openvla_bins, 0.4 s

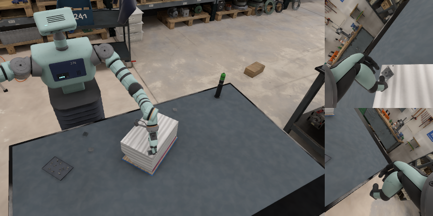R -761 258 948, -5 72 69, 71 51 -48, 12, tips 15 22 91, 14 57 91, 5 37 63. L -53 226 1173, -5 73 69, -28 -67 69, 12, tips 14 -22 91, 15 -56 92, 5 -36 62. Base. Camera 1151, 5 -72 -69

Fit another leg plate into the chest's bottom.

128 128 128 128 128 128 38 128 128 128 128 128 128 128 128 128 133 123 125 128 128 128 36 128 128 128 128 128 128 128 128 128 128 128 128
